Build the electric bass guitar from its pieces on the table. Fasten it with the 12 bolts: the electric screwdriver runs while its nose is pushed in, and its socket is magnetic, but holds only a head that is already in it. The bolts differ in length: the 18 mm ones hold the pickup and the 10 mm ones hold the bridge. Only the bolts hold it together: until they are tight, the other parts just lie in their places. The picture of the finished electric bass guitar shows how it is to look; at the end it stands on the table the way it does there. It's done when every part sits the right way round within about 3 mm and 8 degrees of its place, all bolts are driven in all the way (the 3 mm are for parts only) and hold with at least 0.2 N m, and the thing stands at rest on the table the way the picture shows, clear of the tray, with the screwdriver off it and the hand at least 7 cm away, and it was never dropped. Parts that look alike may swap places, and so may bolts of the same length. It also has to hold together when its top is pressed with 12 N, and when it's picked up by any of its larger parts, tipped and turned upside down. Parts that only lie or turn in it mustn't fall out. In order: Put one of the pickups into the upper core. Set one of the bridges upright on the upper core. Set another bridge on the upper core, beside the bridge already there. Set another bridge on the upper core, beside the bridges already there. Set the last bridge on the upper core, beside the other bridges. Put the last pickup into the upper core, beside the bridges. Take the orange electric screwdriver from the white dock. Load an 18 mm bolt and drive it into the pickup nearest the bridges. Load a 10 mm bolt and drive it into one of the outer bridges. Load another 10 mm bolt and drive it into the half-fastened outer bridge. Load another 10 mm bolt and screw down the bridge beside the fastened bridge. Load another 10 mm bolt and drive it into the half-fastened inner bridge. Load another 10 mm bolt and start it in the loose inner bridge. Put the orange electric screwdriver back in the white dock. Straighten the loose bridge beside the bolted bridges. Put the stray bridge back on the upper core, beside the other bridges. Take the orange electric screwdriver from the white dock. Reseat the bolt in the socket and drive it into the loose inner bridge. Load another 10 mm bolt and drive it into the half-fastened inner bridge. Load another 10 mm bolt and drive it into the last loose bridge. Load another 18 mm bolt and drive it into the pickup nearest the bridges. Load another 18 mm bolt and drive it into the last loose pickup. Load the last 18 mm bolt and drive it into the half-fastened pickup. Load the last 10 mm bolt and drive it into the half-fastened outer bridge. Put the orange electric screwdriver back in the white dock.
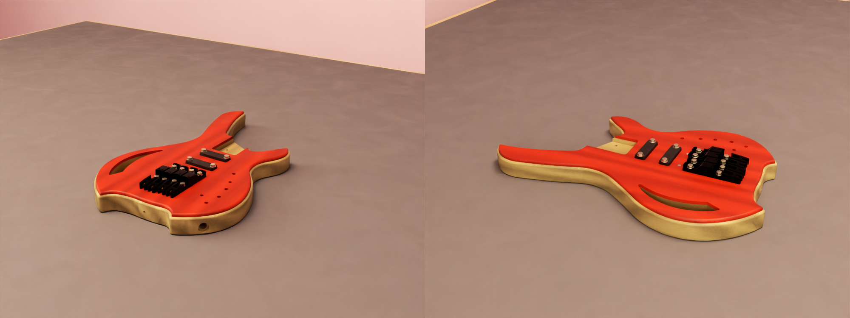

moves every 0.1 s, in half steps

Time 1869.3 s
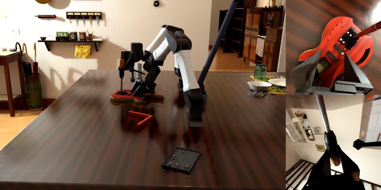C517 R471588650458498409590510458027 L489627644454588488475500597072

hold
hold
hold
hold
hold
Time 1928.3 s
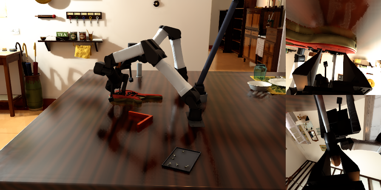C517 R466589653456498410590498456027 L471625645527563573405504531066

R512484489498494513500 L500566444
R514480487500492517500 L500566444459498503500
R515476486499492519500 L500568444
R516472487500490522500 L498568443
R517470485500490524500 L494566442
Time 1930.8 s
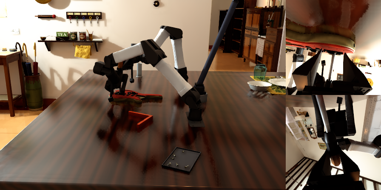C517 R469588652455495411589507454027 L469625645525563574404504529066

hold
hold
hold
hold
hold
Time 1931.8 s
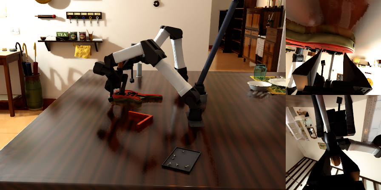C517 R469588652455495411589507454027 L469625645525563574404504529066

hold
hold
hold
hold
hold
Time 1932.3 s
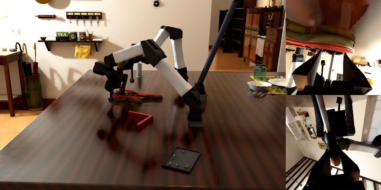C517 R469588652455495411589507454027 L469625645525563574404504529066

hold
hold
hold
hold
hold
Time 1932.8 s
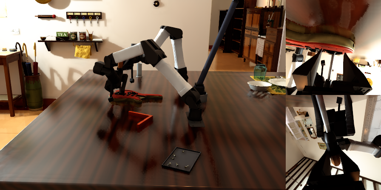C517 R469588652455495411589508454027 L469625645525563574404504529066

hold
hold
hold
hold
hold
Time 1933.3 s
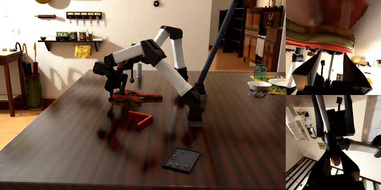C517 R469588652455495411589508455027 L469625645525563574404504529066

hold
hold
hold
hold
hold
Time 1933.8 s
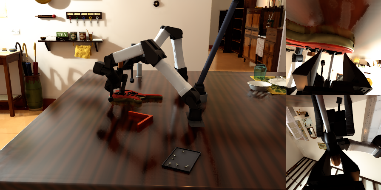C517 R469588652455495411589508455027 L469625645524563574404504528066

hold
hold
hold
hold
hold
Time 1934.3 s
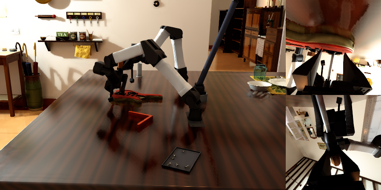C517 R469588652455495411589508455027 L469625645524563574404504529066

hold
hold
hold
hold
hold
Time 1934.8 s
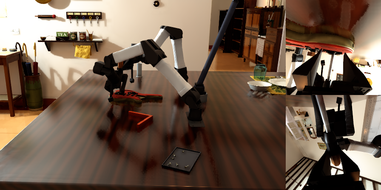C517 R469588652455495411589508455027 L469625645524563574404504528066

hold
hold
hold
hold
hold
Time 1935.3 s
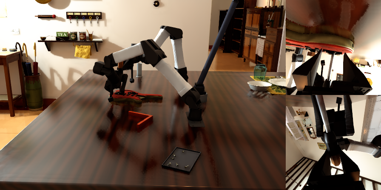C517 R469588652455495411589508455027 L469625645524563574404504528066

hold
hold
hold
hold
hold
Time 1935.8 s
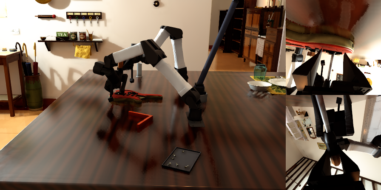C517 R469588652455495411589509455027 L469625645524563574404504528066

hold
hold
hold
hold
hold
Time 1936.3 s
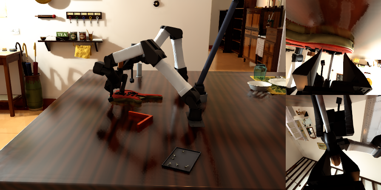C517 R469588652456495411589509455027 L469625645524563574404504528066

hold
hold
R526422479
hold
hold
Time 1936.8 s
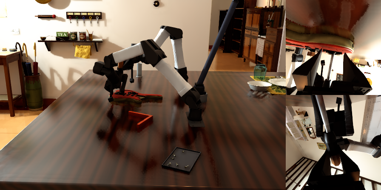C517 R469588652456495411589509455027 L469625645524563574404504528066

hold
hold
hold
hold
hold
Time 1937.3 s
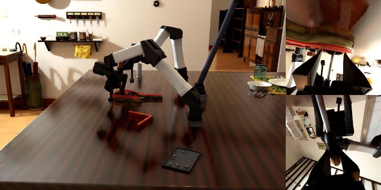C517 R469588652456495411589509455027 L469625645524563574404504528066

hold
hold
hold
hold
hold
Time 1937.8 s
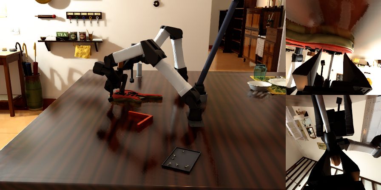C517 R469588652456495411589509455027 L469625646524563574404504528066

hold
hold
hold
hold
hold
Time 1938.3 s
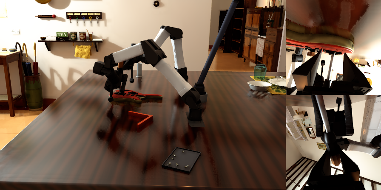C517 R469588652456495410589509456027 L469625645524563574404504528066

hold
hold
hold
hold
hold
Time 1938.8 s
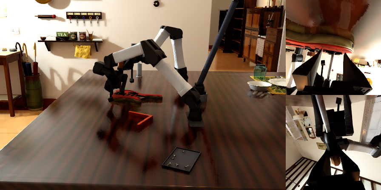C517 R470588652456495410589510456027 L469625645524563574404504528066

hold
hold
hold
hold
hold
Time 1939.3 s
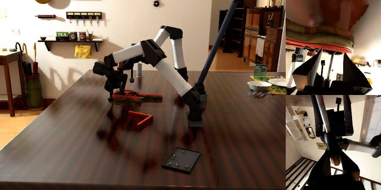C517 R470588652456495410589509456027 L469625645524563574404504528066

hold
hold
hold
hold
hold
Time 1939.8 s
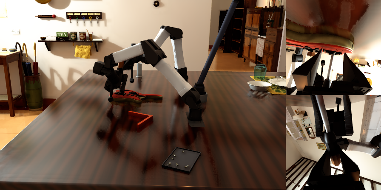C517 R470588652457495410589509456027 L469625645524563574404504529066

hold
hold
hold
hold
hold
